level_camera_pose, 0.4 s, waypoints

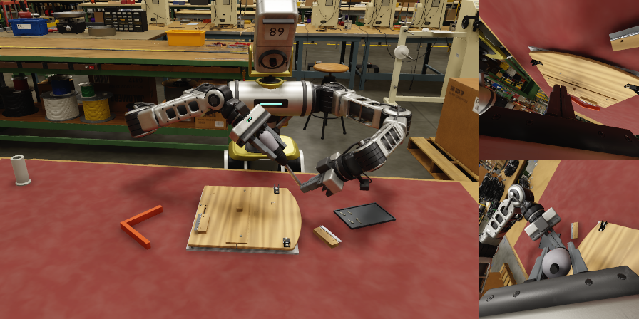R 100 409 940, 74 59 -33, -64 46 -62, 33. L 185 521 943, -62 65 43, -35 26 -90, 1. Base. Camera 628, 0 42 91, 100 0 0
R525602485574559467436546438033 L546630486438565543465526410001 B500500500

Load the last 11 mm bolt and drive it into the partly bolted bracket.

R525602485574559467436546438023 L546630486438565543464526410014
